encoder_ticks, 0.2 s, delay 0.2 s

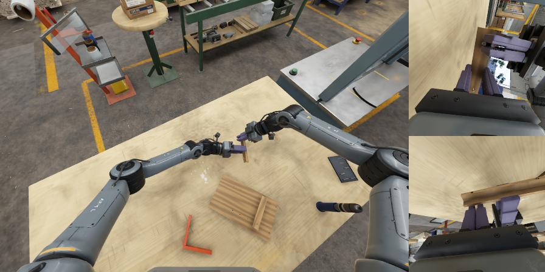R joints 76 45 -99 80 -49 20 38, 542 -197 101, 1 55 -84, -100 3 0, 6. L joints 50 8 -91 61 -10 27 -45, 480 -207 86, 2 -97 -22, 1 -22 97, 28. Torso joints 438. Base. Head 0 64. Camera 222 0 790, 44 0 -90, 0 -100 0
2909,2562,922,2954,1486,2279,2485,6,2616,2142,1017,2744,1939,2360,1539,28,438,0,0,2048,2049,2777

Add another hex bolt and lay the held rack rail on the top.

2910,2563,922,2955,1486,2279,2484,21,2616,2143,1017,2744,1939,2360,1539,0,438,0,0,2048,2050,2777
